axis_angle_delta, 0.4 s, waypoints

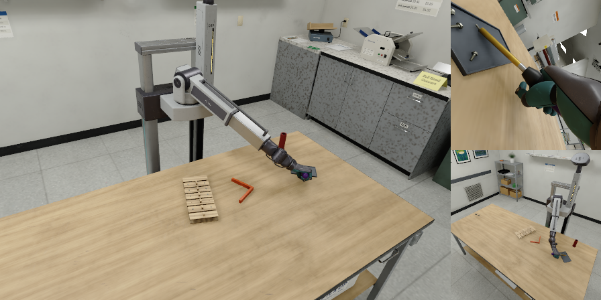R 754 372 773, 45 11 -88, 33 90 29, 0, tips 36 64 102, 19 32 74, 5 29 74, -9 26 68, -20 28 67. Base. Camera 1591 -749 1815, -69 47 -55, 53 85 6

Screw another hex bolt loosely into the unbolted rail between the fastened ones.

position: -0.8 1.0 0.1; rotation: 0.33 0.93 0.15 0.4; thumb: -0.2 0.2 0.0; index: 0.1 0.0 -0.4; middle: 0.0 0.0 0.0; ring: 0.1 0.0 -0.5; little: 0.2 0.1 -1.4
base: 0.0 0.1 0.0
